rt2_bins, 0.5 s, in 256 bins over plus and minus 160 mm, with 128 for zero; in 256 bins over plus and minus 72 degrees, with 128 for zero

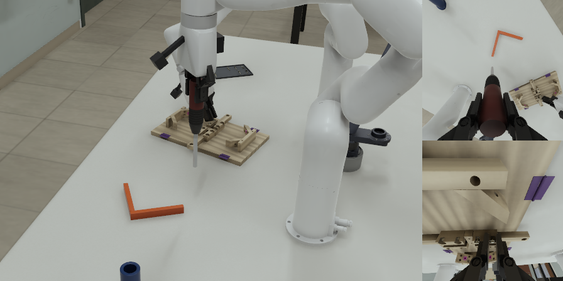R 421 -75 57, -43 9 -90, -29 -96 4, 11. L 355 334 336, 0 0 -100, 69 -72 0, 34. Camera 65 1464 896, 19 -84 -51, -97 -24 4

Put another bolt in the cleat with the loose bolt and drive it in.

0 128 128 128 128 128 128 223 128 128 128 128 128 128 255
